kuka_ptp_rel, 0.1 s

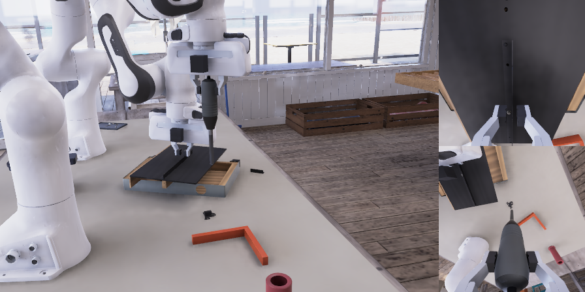R joints 17 -29 -3 149 -2 60 -36, 430 -270 322, 0 0 -100, 78 -63 0, 38. L joints 78 21 -25 132 20 32 -82, 382 -46 101, -4 0 -100, 88 -48 -4, 13. Camera 260 -1189 486, 19 93 -31, 98 -21 -4

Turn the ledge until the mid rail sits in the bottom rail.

R: GRIP(0.0)
L: PTP_REL {A1 -0.25, A2 0.41, A3 0.36, A4 0.04, A5 0.37, A6 -0.43, A7 -0.26}
